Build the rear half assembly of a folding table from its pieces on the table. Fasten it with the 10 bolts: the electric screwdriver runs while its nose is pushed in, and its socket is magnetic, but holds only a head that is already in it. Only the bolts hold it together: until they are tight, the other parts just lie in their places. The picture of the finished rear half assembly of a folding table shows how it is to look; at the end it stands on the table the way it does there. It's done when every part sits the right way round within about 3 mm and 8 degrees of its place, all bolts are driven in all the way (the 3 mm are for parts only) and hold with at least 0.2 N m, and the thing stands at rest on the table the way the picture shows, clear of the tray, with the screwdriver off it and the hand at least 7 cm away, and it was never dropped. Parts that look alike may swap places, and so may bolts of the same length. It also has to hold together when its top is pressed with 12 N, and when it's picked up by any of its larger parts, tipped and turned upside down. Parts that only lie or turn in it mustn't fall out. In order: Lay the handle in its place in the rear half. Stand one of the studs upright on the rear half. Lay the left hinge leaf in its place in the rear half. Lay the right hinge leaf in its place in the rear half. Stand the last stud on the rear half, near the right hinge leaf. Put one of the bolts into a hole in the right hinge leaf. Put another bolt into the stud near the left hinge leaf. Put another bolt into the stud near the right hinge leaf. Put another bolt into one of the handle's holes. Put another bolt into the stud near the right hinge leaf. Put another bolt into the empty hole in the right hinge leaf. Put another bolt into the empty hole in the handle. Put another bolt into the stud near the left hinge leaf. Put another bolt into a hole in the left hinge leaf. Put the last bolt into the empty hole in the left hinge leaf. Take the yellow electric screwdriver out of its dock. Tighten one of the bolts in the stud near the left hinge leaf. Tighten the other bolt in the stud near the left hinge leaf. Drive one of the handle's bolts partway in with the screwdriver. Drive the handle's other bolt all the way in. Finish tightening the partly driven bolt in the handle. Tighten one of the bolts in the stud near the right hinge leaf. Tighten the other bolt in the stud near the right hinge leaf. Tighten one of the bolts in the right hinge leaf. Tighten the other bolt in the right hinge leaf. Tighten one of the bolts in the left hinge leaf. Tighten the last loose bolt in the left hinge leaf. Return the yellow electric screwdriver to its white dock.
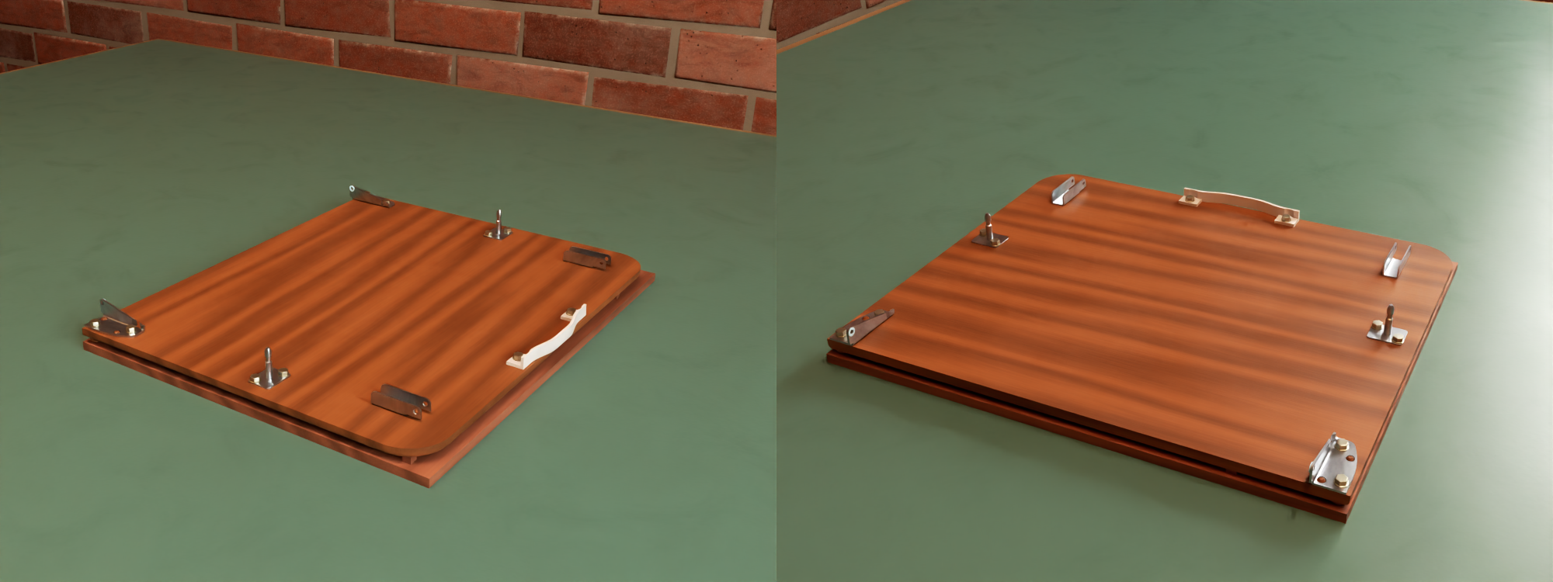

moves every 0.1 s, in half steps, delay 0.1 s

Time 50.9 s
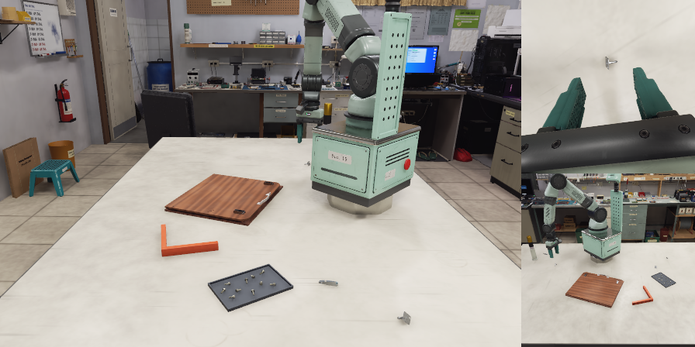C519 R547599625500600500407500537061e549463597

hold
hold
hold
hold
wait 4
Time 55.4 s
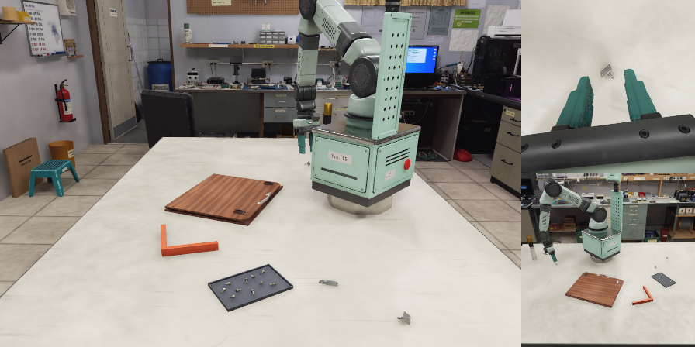C519 R547609626509599486414500449041e546475607

R497514504495462496500
R499514503497464495500
R499512503497468495500
R499512503495470496500
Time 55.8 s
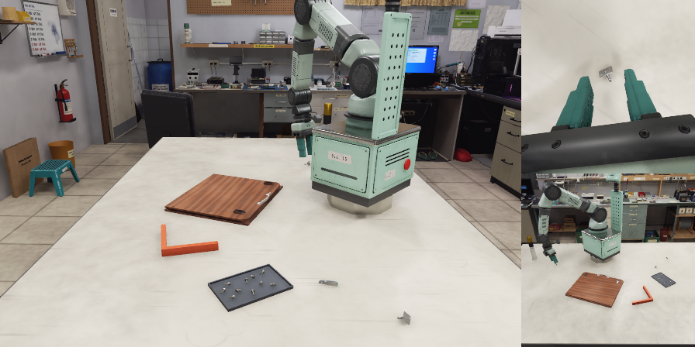C519 R546612627515598485430500429041e542479607

R498510501496476497500
R498506501498482496500
R499504503501488497500
R499504503499492498500
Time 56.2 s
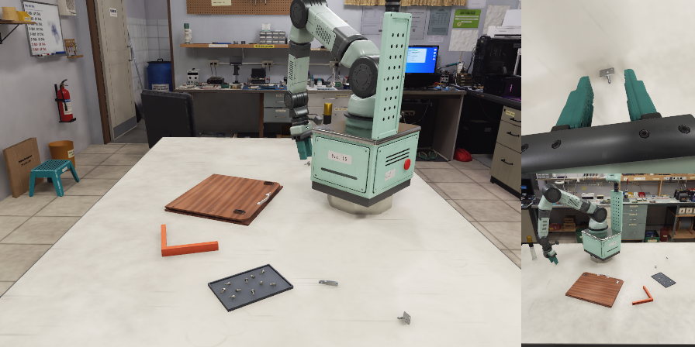C519 R546615627521597486447500415041e539481607

R500502500
R499500498500500500500
hold
hold
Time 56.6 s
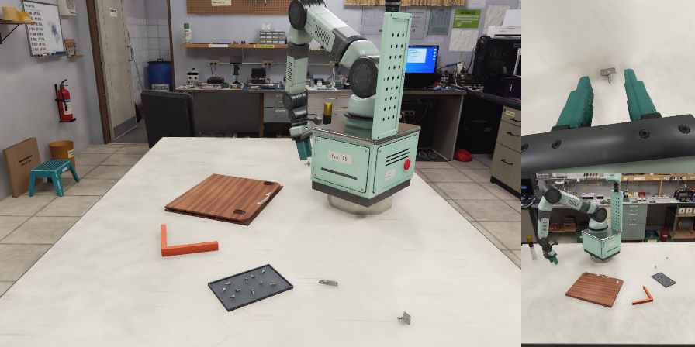C519 R546615627523596487450500414041e538482607

hold
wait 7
R500500500500500500493
R500510500
R500522500
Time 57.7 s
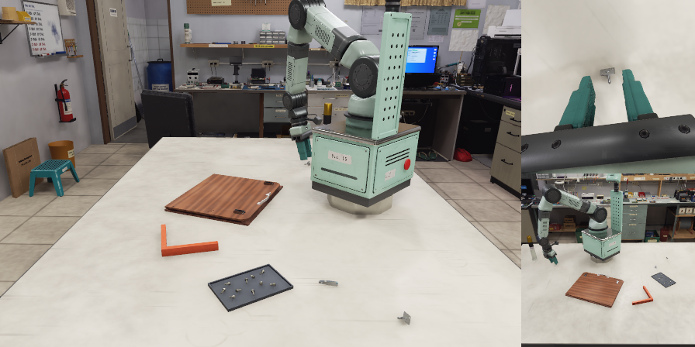C519 R546615627523597487450500414034e538482607

R500526500500502500500
R500524500
R500516500
hold
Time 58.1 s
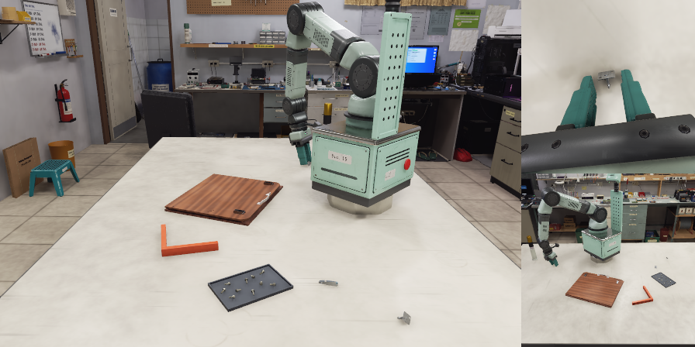C519 R546620627523596486449500414034e537486609

hold
R500500500
hold
R500500500500500500497
R500500500500500500496
hold
R500500500500500500497
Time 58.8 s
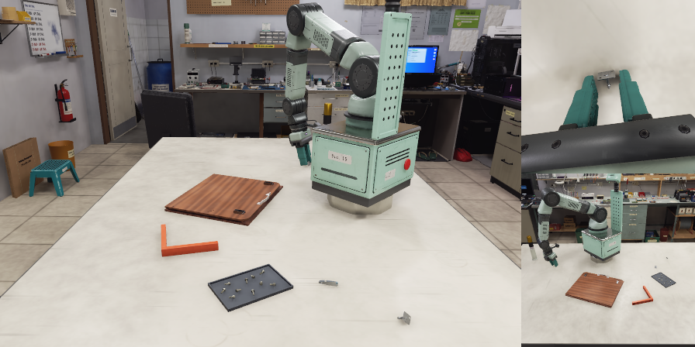C519 R546621627522597486449500414030e537487609

hold
R500500500500500500497
hold
R500500500500500500497
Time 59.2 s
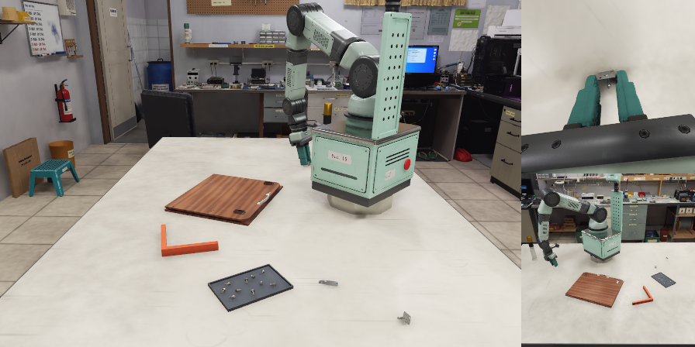C519 R546621627522597486449500414024e537487609

hold
R500500500500500500497
hold
hold
R500500500500500500496
R500500500500500500509
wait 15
R500490500502500504500
R500480500505500509500
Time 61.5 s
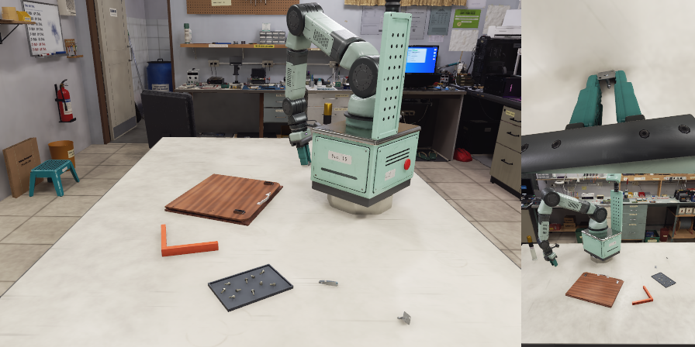C519 R546620627522597487449500414021e537487609

R500484500511500517500
R500494500515500524500
R500500500516500530500
R500500500517500532500
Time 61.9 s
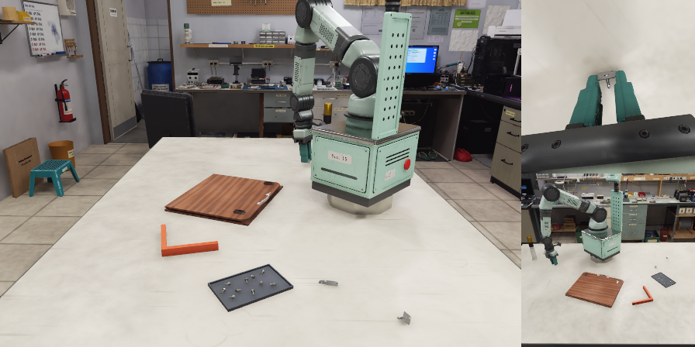C519 R546618627508600495449500414021e544481610

R500500500519500531500
R500500500519500531500
R500498500517500532500
R500498500518500534500
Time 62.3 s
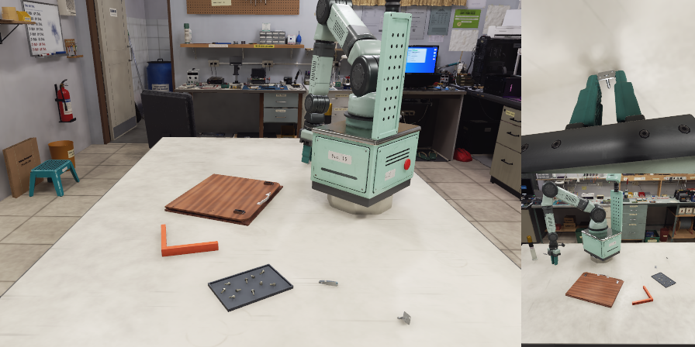C519 R546618627485599509449500414021e562479616

R500498500518500534500
R500496500520500533500
R500496500519500531500
R500496500517500532500
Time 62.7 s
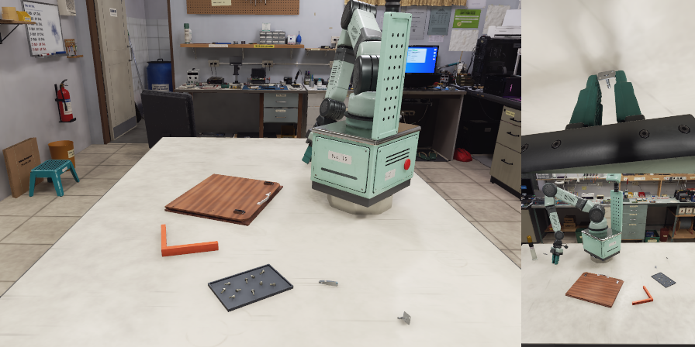C519 R546617627463590522449500414021e584484621

R500496500518500534500
R501494497520500533500
R502494499518500529500
R502494499514500526500
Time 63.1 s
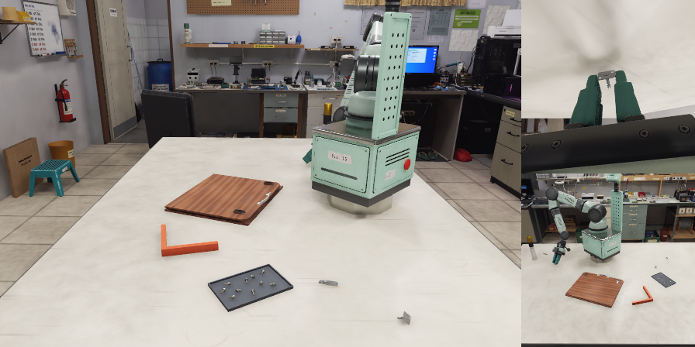C519 R546616627444575534449500414021e605495623

R500496500511500521500
R502498499509500518500e555544489
R502504499507500512500
R502510499504500507500
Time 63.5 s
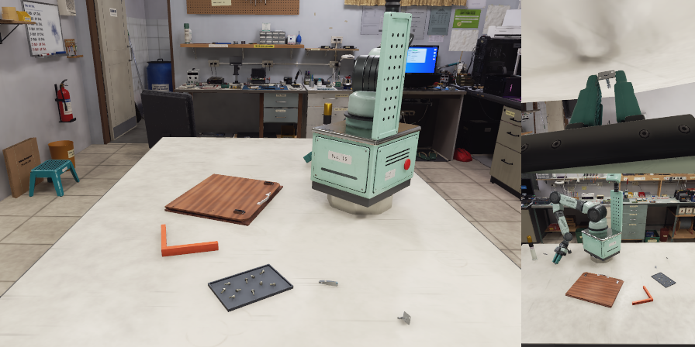C519 R546616627433563540449500414021e619506621

R500514500504500503500
R500514500
R500510500500500500500
hold
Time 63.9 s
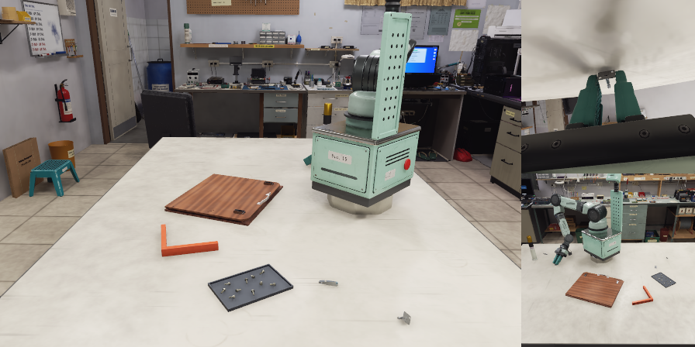C519 R546618627432560541449501414021e622511621

hold
hold
R500500500500500500514
R500500500500500500513
hold
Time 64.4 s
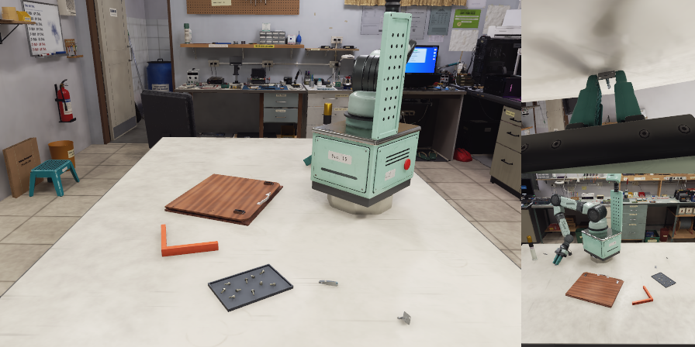C519 R546618627432560541449500414021e622512621

hold
hold
hold
hold
